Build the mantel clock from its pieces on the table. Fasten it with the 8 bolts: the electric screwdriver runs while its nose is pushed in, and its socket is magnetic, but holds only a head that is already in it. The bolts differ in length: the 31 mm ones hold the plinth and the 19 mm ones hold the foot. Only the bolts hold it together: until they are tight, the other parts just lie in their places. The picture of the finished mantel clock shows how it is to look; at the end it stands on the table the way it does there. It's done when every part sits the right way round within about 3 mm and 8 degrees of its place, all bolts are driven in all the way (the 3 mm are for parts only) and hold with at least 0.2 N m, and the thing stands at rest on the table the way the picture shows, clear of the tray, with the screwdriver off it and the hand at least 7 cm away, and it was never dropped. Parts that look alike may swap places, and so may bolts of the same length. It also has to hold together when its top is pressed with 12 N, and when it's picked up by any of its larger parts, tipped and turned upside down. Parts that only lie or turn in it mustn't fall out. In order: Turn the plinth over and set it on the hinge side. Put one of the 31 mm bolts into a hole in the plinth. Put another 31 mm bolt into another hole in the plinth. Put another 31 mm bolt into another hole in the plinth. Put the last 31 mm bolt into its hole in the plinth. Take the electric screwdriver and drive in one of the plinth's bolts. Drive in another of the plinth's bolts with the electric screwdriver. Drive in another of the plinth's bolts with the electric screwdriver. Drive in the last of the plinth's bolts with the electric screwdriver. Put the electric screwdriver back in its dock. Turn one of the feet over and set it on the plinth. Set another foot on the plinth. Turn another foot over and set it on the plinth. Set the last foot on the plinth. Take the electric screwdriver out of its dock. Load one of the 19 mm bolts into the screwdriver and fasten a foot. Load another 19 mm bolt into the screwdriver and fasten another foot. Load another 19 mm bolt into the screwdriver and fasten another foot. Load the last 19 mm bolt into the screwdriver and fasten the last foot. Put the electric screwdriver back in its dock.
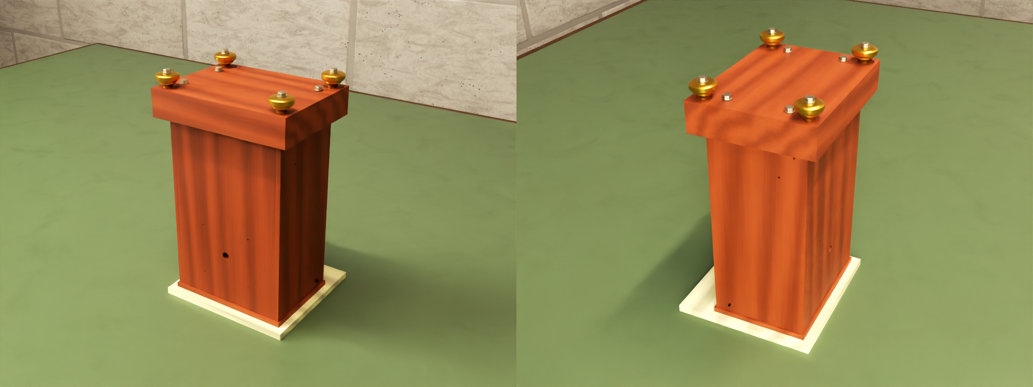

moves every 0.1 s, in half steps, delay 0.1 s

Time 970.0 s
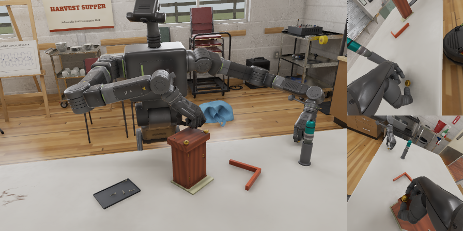C524 R512619483497598520598507479015t517526606i517568608m506543574r490540566l479540559e412585484 L639666528501600500568499574016t518475607i517432608m506456574r490459566l479461559e606605598

L495510504
L496504503
hold
L497498501
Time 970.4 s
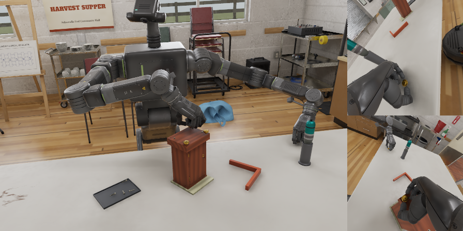C524 R512619483497598520598507479015t517526606i517568608m506543574r490540566l479540559e412584484 L639668528501600500568500574016t518475607i517432608m506456574r490459566l479461559e605606598

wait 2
Lt500498500i500502500
Li500502499
Lt500496499i501504499m500500498r500500498l500500498
Lt500495498i501505498m500500497r500500497l500500497
Lm500500497l501500497
Lt500496499i500503499m500500497r500500497l501500497
Lt500498500i500501500m500500497r500500497
